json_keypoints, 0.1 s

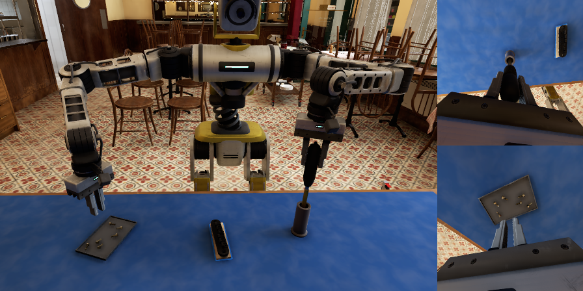R 409 -401 94, -1 1 -100, 87 -50 -1, 13. L 413 176 242, 0 0 -100, -34 -94 0, 31. Base. Camera 1024 -98 588, -90 4 -44, 4 100 2
{"right": {"points": [409.9, -401.3, 214.2, 394.9, -392.4, 94.3, 423.2, -408.8, 94.0]}, "left": {"points": [412.8, 176.0, 362.0, 404.2, 151.5, 242.1, 421.7, 199.8, 242.0]}, "base": [0.0, 0.0, 0.000]}

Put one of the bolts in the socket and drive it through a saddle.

{"right": {"points": [410.1, -401.4, 215.3, 395.4, -392.6, 95.4, 423.7, -409.0, 95.2]}, "left": {"points": [413.6, 175.6, 398.0, 410.4, 165.8, 278.0, 417.2, 184.6, 278.0]}, "base": [-0.1, 0.0, 0.000]}
